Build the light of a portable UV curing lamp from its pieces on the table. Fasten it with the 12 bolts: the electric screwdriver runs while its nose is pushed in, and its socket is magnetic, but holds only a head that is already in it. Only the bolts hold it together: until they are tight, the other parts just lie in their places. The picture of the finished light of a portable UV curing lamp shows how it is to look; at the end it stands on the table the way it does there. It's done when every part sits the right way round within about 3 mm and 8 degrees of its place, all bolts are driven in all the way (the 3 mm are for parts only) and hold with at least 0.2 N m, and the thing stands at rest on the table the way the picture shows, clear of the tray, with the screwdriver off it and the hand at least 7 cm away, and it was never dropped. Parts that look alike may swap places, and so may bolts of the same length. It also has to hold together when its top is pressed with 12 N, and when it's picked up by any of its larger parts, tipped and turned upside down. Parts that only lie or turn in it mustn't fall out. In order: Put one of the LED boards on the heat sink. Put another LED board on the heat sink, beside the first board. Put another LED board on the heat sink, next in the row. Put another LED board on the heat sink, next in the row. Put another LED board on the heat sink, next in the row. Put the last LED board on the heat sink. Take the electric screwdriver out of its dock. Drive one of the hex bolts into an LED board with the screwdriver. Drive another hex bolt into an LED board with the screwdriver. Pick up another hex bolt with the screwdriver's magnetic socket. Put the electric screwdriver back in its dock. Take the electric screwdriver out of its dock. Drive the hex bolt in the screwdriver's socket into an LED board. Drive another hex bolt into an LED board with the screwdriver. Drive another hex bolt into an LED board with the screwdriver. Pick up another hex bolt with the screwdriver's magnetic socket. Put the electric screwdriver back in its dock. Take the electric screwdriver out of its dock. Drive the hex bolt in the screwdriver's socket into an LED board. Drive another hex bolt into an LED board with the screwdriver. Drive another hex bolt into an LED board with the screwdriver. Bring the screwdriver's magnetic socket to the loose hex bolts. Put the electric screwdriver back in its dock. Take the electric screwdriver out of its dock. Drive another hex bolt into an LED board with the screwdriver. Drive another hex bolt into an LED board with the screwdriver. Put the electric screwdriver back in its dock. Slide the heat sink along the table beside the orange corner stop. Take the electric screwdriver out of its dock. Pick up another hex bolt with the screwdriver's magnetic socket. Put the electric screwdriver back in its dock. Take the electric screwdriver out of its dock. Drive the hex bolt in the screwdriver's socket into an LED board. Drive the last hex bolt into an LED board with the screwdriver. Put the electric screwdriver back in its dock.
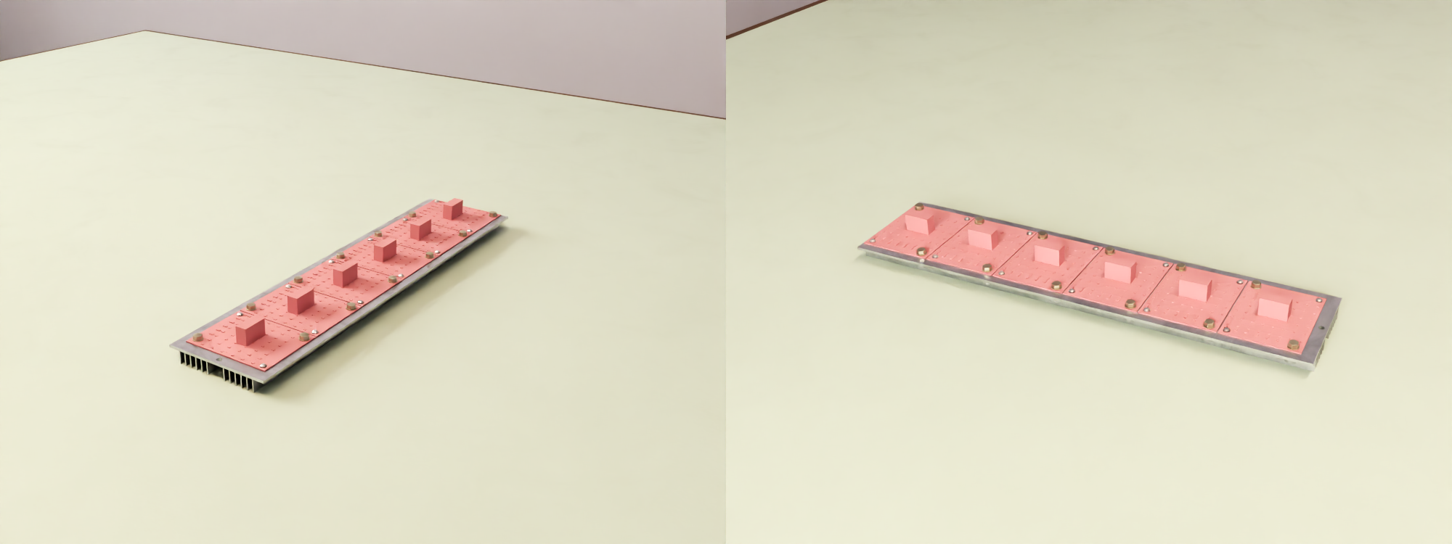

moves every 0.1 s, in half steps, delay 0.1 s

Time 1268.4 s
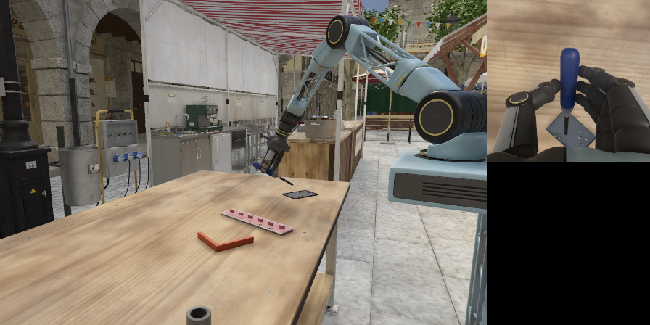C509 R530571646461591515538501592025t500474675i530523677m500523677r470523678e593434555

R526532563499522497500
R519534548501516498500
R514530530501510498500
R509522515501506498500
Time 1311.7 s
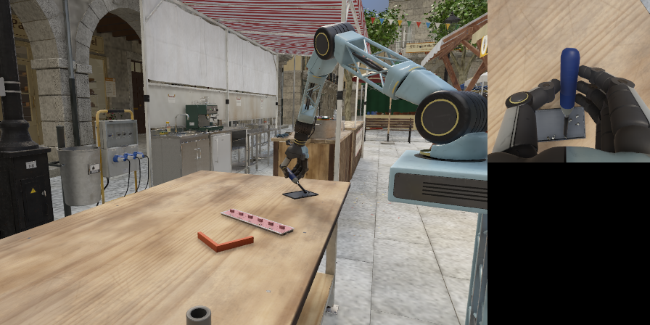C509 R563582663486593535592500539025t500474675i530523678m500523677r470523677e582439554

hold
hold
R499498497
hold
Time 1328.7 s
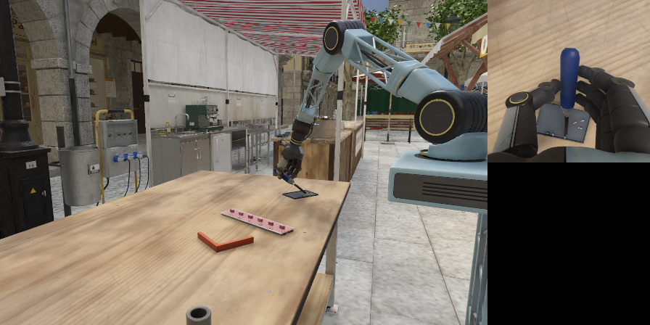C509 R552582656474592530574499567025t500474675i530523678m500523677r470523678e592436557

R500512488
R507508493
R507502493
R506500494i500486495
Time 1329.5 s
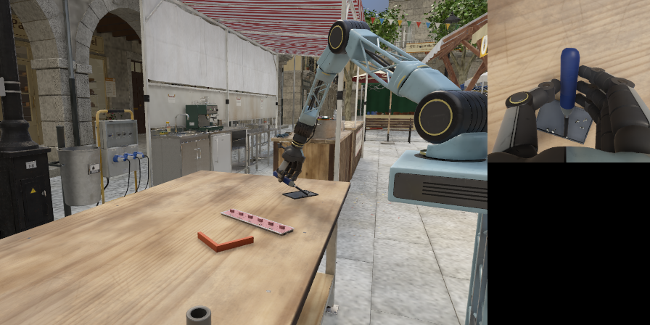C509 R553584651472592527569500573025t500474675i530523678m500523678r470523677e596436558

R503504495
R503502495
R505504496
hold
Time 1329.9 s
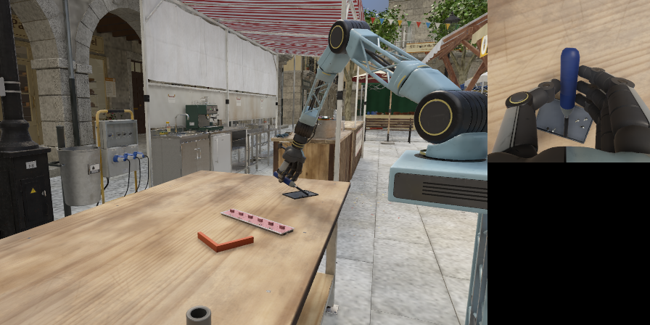C509 R553585651472592527569500573025t500474675i530523678m500523677r470523677e596435558

hold
hold
hold
hold
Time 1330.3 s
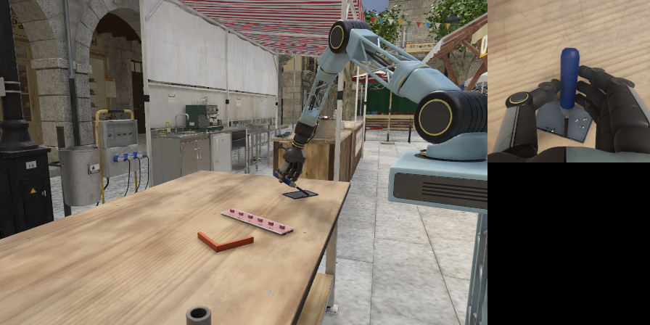C509 R553585651472592527569500573025t500474675i530523678m500523677r470523677e596436559

hold
hold
hold
hold
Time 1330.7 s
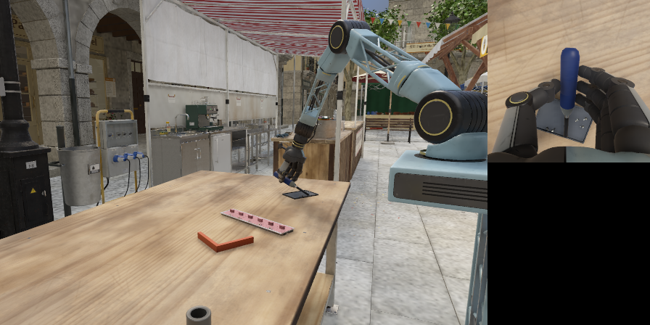C509 R553585651472592527569500573025t500474675i530523678m500523677r470523677e596436559

hold
R499500497
R498498499
R496494502
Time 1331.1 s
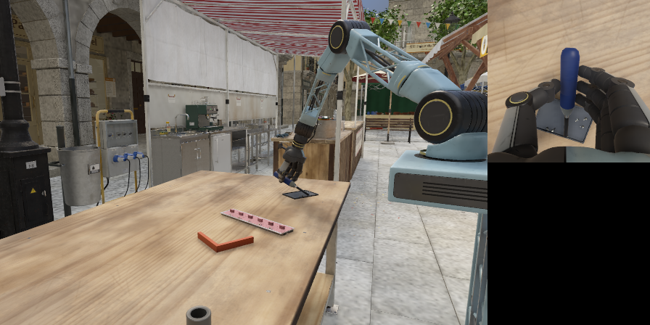C509 R553585651472592527569500573025t500474675i530523678m500523677r470523677e596436559

R490490508
R484484513
R482482517
R486484515
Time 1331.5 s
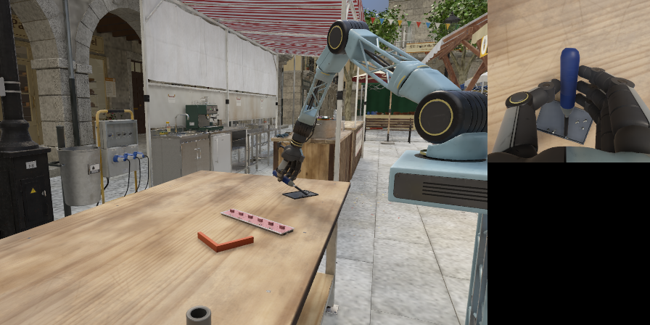C509 R551583653472592527569500573025t500474675i530523678m500523678r470523678e595436558

R489488510
R495494504
hold
hold
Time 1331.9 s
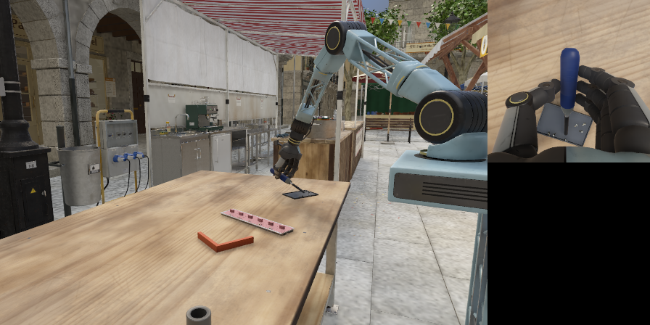C509 R549581655471592527569500573025t500474675i530523678m500523678r470523678e593436558

hold
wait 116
R498496499
R497496498500498500500
R492496487500490500500e499498497
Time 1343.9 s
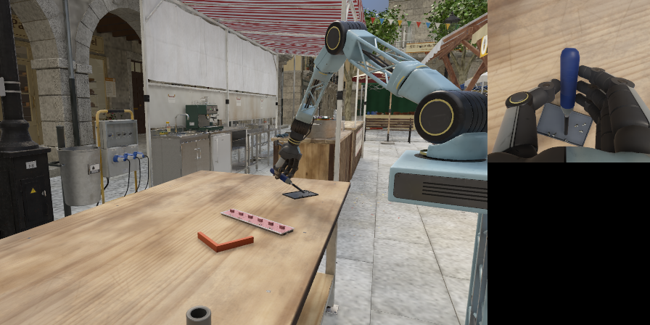C509 R549581655471592527569500573025t500474675i530523678m500523678r470523678e593436558

R487494477498482499500
R478492464498470499500
R473494454500460500500
R474498442500452500500
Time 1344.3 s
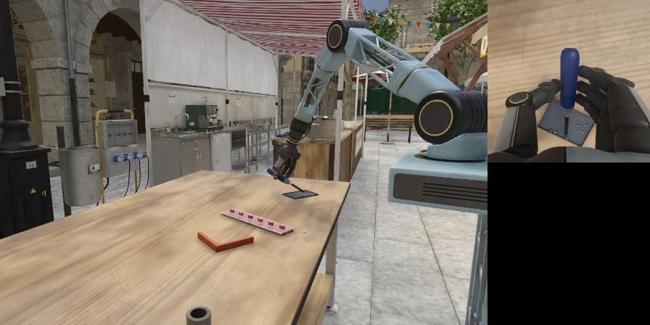C509 R545580649468592522555500583025t500474675i530523678m500523678r470523678e594435557

R472498436498450499500
R476496434498450499500
R484498437500452500500
R492500447499462502500
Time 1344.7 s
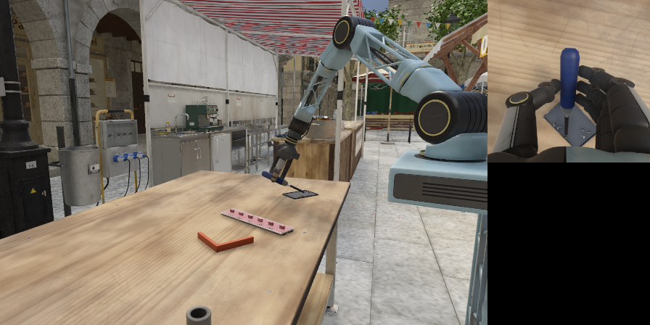C509 R539580635463592509522499598025t500474675i530523678m500523678r470523678e600433558

R498502460497472501500
R498502477498482499500
R500502488
R502500494
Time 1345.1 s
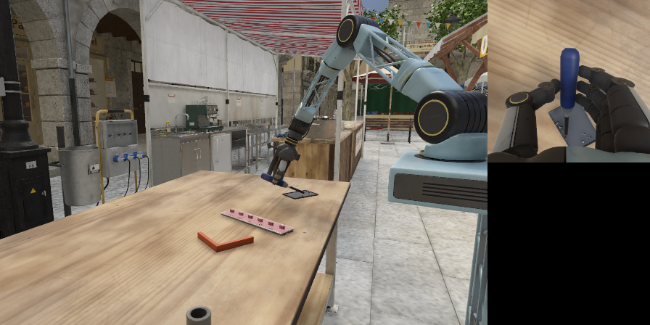C509 R538581628462592502503499600025t500474675i530523678m500523678r470523678e604432559

hold
hold
R500498500
R500498500500498500500
hold
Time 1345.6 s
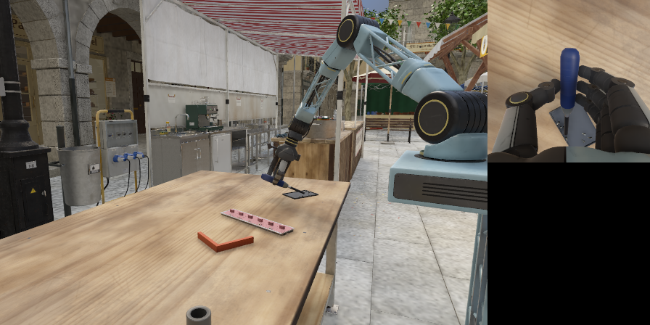C509 R538581627462592501503500600025t500474675i530523678m500523678r470523678e604432559

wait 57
Rr500486495
hold
hold
hold
hold
hold
hold
hold
hold
hold
hold
hold
hold
hold
hold
hold
hold
hold
hold
hold
hold
hold
hold
hold
hold
hold
hold
hold
hold
hold
hold
hold
hold
hold
hold
hold
hold
hold
hold
hold
hold
hold
R502498501
R506500502500502500500
R511502502
R513504502
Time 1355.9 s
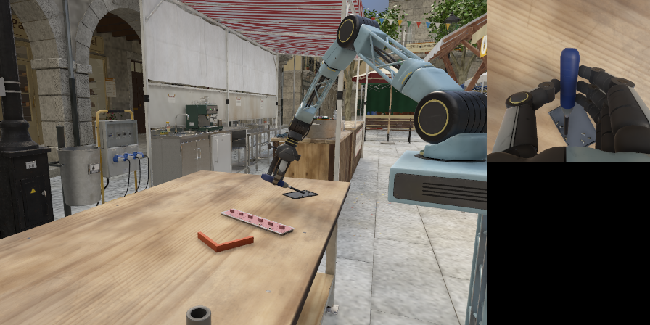C509 R539581627462592501503500600025t500474675i530523678m500523678r470523678e604432559

R513506502498500499500
R513510499
R511508498
R510504499
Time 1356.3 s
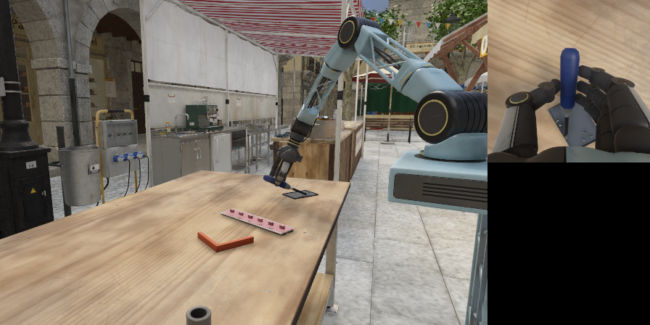C509 R541583628462592501503501600025t500474675i530523678m500523678r470523678e606433560

R509498501i500486495
R509498504
R509498504
R509498504
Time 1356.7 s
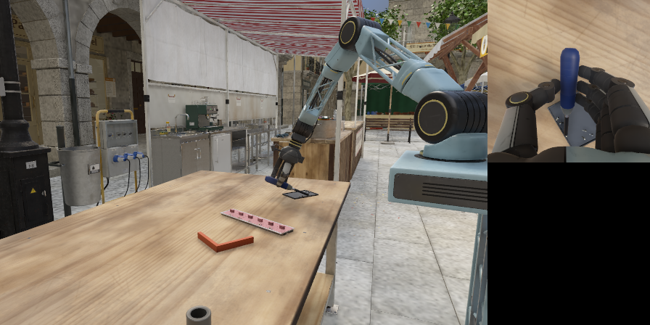C509 R543584628462593501503500600025t500474675i530523678m500523677r470523677e607433560

R509498504
R511498505
R513498506
R513498506502498501500
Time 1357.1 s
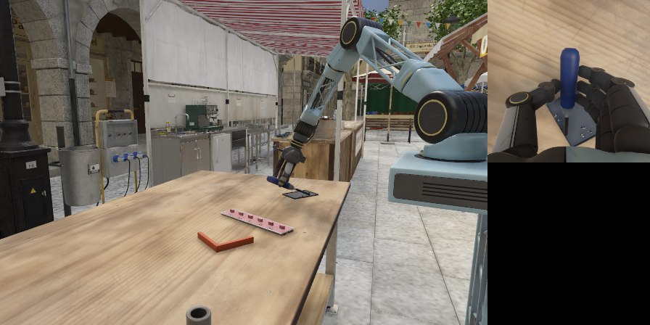C509 R545584629462593501503500600025t500474675i530523678m500523677r470523677e608433561

R514498504502496501500
R513498502499494502500
R511498498499492502500
R510498492500488500500
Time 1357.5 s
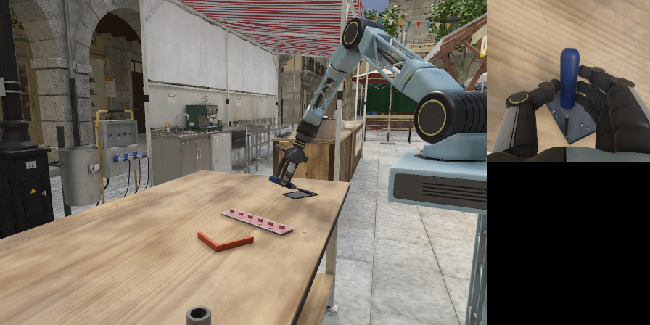C509 R548584630462592500501500600025t500474675i530523678m500523677r470523677e611434562

R512498486500484500500
R512498486500482500500
R512498489500484500500
R510498488500486500500
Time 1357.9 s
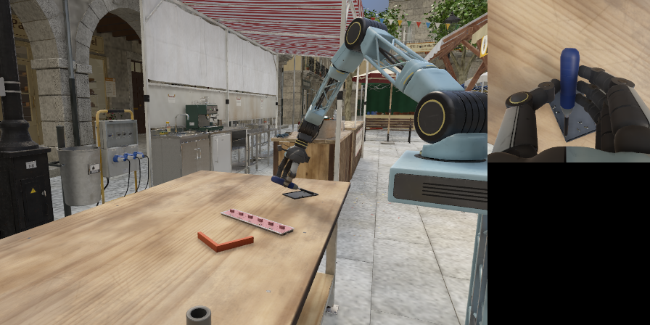C509 R551584627462592496490500599025t500474675i530523678m500523677r470523677e613434562

R509498489500488500500
R508498491
R506498494
R505500496499498502500
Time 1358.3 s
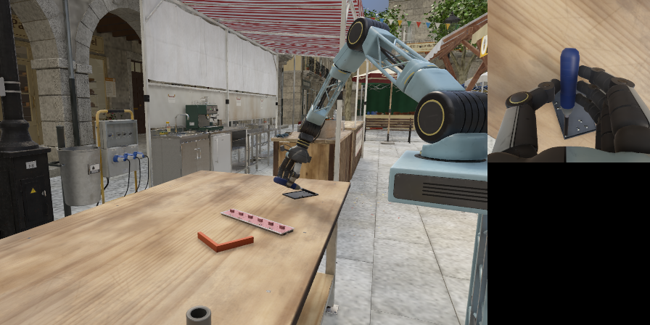C509 R553584625463592493481500598025t500474675i530523678m500523677r470523677e615433563

R506502499
R507502500
R506502499
R507502500
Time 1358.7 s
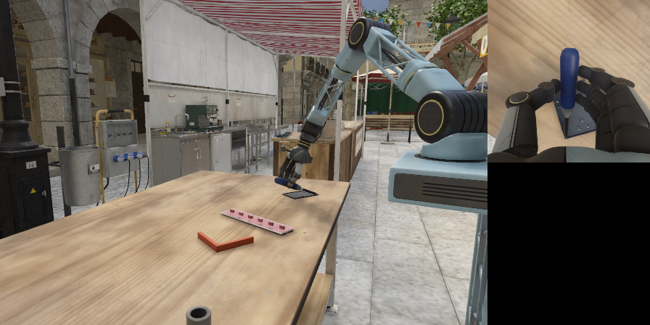C509 R554584625462592492480500598025t500474675i530523678m500523677r470523677e616434563

R507504500
R509502501
R509502501
R509502501
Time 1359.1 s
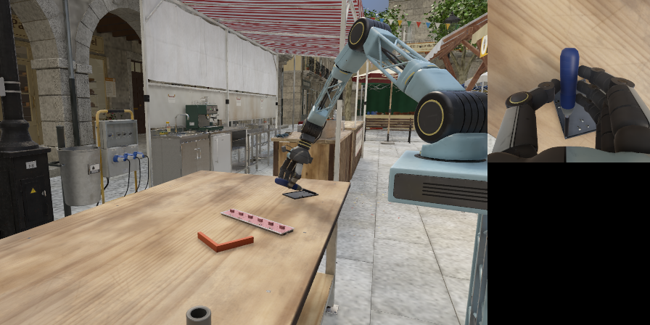C509 R554585625462592492480500598025t500474675i530523678m500523677r470523677e616434563

R509504501
hold
R507502500
Rr500486496
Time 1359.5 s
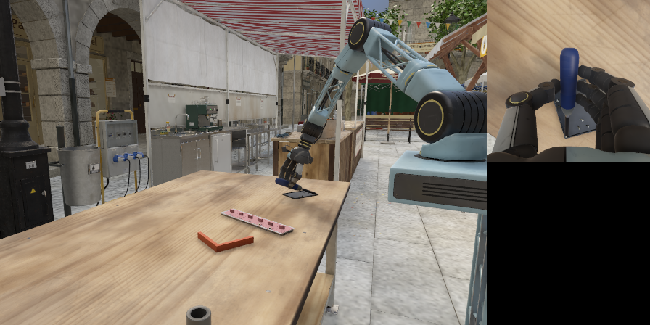C509 R554585625462592492480500598025t500475675i530523678m500523678r470523677e616434563

hold
hold
hold
hold
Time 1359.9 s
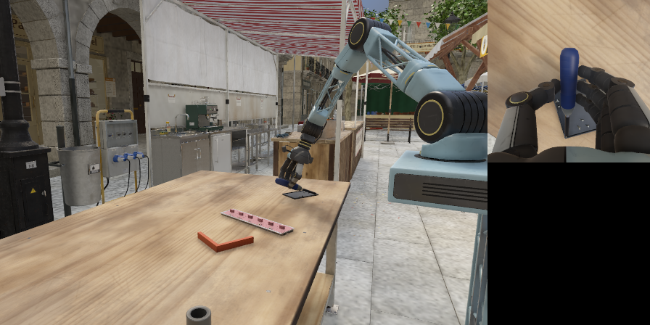C509 R554585625462592492480500598025t500475675i530523678m500523678r470524677e616434563

hold
hold
R504500501
R503500499
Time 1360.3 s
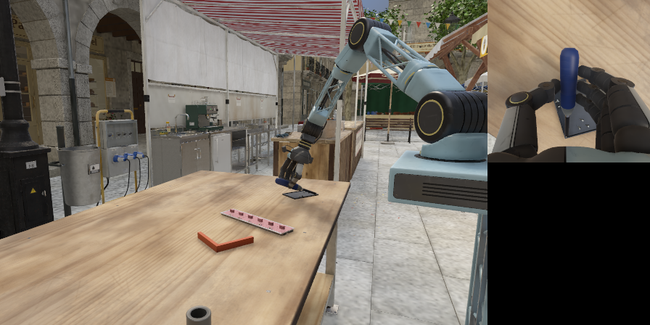C509 R554585625462592492480500598025t500475675i530523678m500523678r470524677e616434563

R497496501
R491490499
R483486496
R477484492
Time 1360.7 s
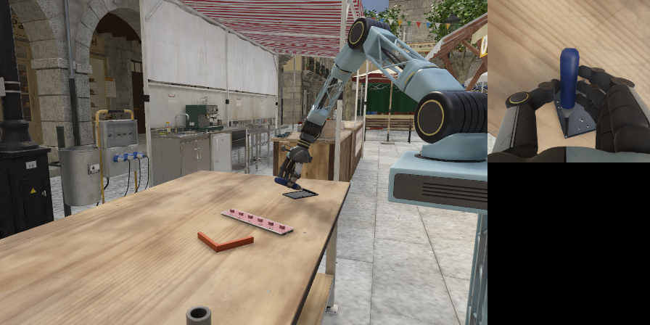C509 R553584625462592492480500598025t500474675i530523678m500523678r470523678e616433563

R480486494
R488490497
R494494498
hold
